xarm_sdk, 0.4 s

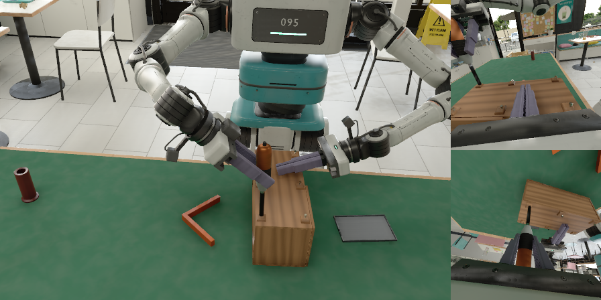R 575 -44 264, -13 72 -69, -98 -18 0, 33. L 401 3 152, 16 -94 -29, -99 -17 -1, 2. Base. Camera 1275 -68 813, -82 -8 -57, -10 99 1
right.set_servo_cartesian([575.0, -43.9, 263.6, -179.6, 46.7, -79.3])
right.set_gripper_position(220)
left.set_servo_cartesian([400.8, 3.2, 152.5, -178.4, -73.3, -81.8])
left.set_gripper_position(13)
base.move(0.0, 0.0, 0.0)

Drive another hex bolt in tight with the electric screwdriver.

right.set_servo_cartesian([576.3, -46.3, 254.4, -180.2, 45.7, -79.9])
right.set_gripper_position(154)
left.set_servo_cartesian([400.9, 5.3, 141.8, -179.8, -71.9, -80.5])
left.set_gripper_position(40)
base.move(-0.2, 0.0, 0.0)
